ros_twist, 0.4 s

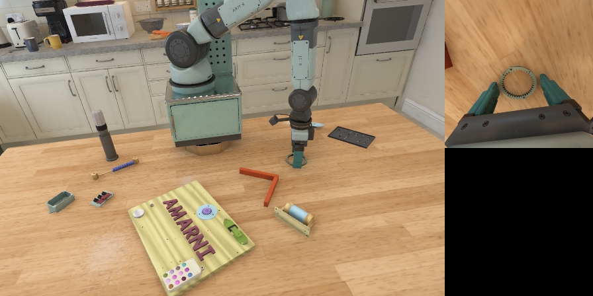R 195 299 15, 0 0 -100, -95 32 0, 86. Camera 945 -31 575, -84 8 -54, 13 99 -7

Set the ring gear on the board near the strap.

twist: {linear: {x: 0.000, y: 0.000, z: -0.003}, angular: {x: 0.02, y: -0.01, z: 0.00}}
gripper: {position: 0.063}
